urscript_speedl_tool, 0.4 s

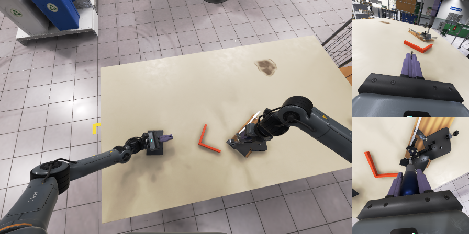R 348 690 163, 1 100 1, 97 0 -26, 35. L -30 808 190, 96 10 25, 26 0 -97, 2. Base. Head 0 69. Camera 865, 0 93 36, 100 0 0

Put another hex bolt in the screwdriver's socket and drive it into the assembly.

speedl(in_tool([0.001, 0.001, 0.001, 0.00, 0.00, 0.00]), a=5) # right
rq_move(255) # right
speedl(in_tool([0.000, 0.000, 0.000, 0.00, 0.00, 0.00]), a=5) # left
rq_move(243) # left
set_base([0.000, 0.000, 0.000])
set_head([0.00, 0.00])
